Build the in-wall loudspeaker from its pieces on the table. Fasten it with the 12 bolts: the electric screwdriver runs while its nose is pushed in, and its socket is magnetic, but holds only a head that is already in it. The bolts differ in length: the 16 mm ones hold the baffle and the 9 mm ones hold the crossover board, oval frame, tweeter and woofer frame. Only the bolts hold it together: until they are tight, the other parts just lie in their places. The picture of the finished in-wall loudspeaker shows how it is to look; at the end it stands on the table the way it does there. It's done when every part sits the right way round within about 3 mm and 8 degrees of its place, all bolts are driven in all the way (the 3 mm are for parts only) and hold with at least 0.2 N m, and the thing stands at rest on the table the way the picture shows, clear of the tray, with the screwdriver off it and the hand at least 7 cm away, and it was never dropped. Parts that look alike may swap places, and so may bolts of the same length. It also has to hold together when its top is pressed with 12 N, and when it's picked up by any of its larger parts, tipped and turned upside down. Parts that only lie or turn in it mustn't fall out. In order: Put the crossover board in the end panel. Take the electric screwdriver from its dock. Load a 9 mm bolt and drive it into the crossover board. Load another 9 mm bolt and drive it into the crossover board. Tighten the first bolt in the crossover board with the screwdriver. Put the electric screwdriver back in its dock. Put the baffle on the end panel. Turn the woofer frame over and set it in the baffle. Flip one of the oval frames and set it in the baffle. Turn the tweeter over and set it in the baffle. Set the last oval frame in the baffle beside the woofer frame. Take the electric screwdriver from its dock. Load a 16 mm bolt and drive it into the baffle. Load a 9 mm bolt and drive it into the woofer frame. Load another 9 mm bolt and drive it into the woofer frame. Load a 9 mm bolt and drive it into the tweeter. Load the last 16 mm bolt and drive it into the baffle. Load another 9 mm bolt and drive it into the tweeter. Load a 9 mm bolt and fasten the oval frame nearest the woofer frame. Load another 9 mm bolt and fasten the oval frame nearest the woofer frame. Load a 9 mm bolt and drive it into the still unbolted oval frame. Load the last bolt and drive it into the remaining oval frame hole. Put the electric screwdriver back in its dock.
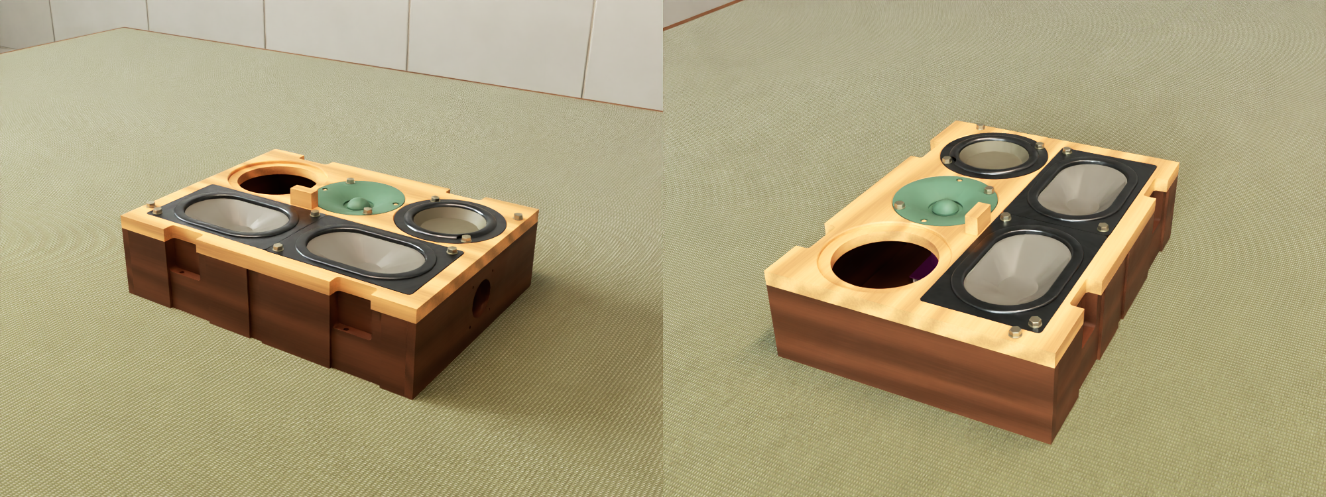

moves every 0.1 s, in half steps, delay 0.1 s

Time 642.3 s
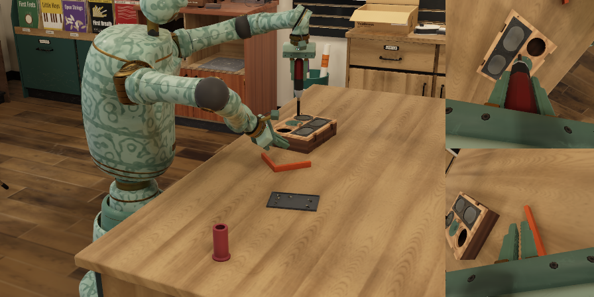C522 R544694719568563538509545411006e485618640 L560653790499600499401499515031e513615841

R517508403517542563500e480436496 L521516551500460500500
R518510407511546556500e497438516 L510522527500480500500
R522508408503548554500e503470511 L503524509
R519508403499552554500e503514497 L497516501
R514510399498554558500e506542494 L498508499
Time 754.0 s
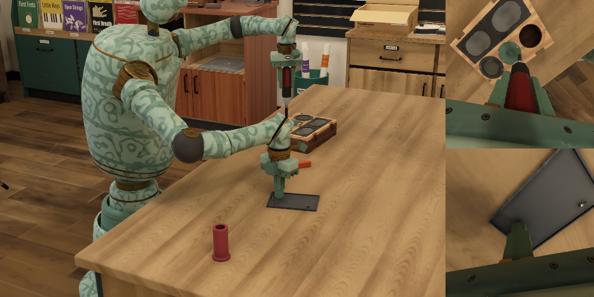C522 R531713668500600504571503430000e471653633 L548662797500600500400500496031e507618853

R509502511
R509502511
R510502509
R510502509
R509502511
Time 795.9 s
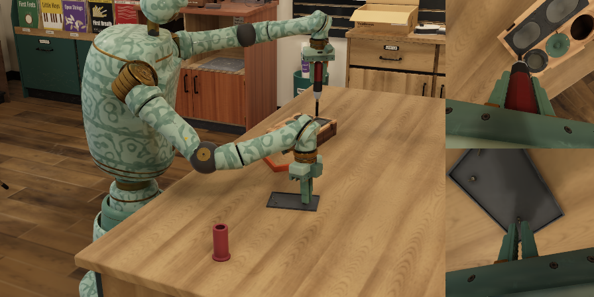C522 R554712655500600496562503578007e480672656 L578662811499600499400499496031e514623838

R498508499
R498508499
R497506501
R499502502
hold
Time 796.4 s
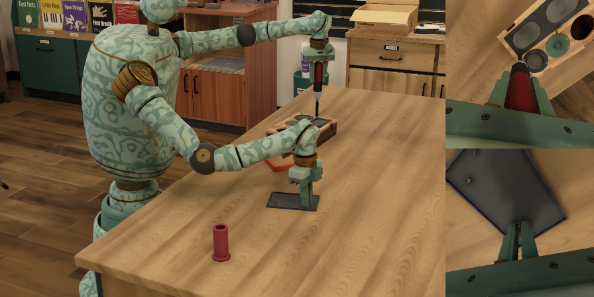C522 R554714655500600496562503578007e480673656 L578662811499600499400499496031e514623838

hold
R498500499500500500503
R498500499500500500503
R498500499500500500497
hold
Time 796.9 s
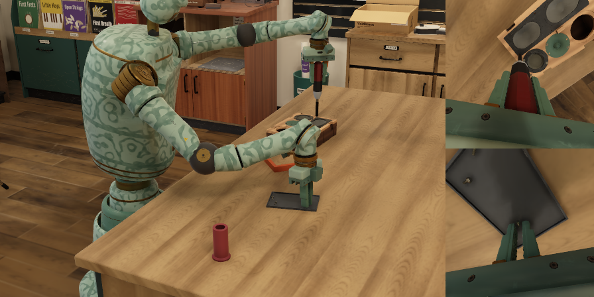C522 R554714655500600496562504578004e480672656 L578662812499600499400499496031e514623838

R498500499500500500495
hold
hold
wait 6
R500498500 L498498499
R500482500 L498502499
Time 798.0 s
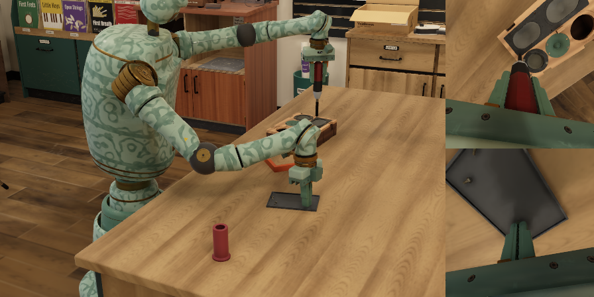C522 R554714655500600496562504578001e480672656 L578662811499600499400499496031e514623838

R499460502 L498506499
R497448508501492496500 L497508501
R496452518500482494500e501498498 L497514501
R498466531501460490500 L500514500
R498480544501438485500
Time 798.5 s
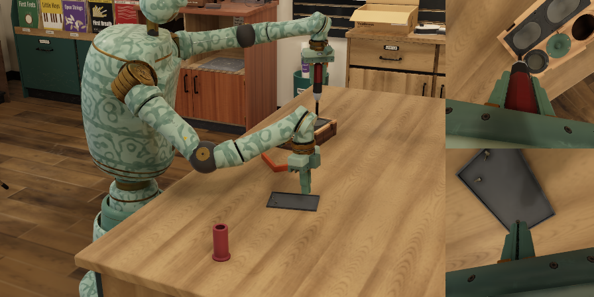C522 R554704658504600496554501584001e480671655 L578663811499600499400499496031e514624838

R496490551502426482500
R496492556502424480500e479532508
R496494556497426478500 L497510501
R496494556492426474500
R496492556492426474500
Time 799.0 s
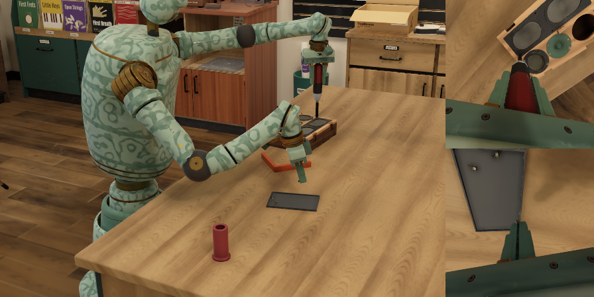C522 R554701675525597504482500598001e474679656 L578664811499600499400499496031e514624838

R496492558490426473500 L500510500
R494494557487428470500e477526513
R494492555483430469500
R496492556480432466500
R496492556478432465500
